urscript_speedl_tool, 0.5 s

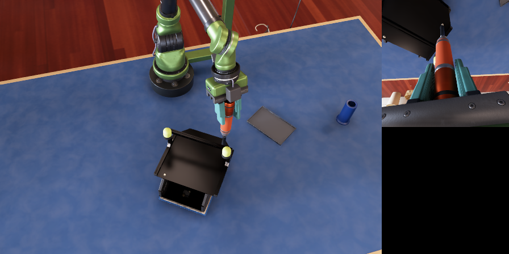R 101 798 592, 11 96 -26, 91 0 41, 34. Camera 1086, 0 82 57, 100 0 0

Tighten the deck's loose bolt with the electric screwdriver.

speedl(in_tool([0.002, 0.002, 0.026, 0.00, 0.00, 0.00]), a=5)
rq_move(255)
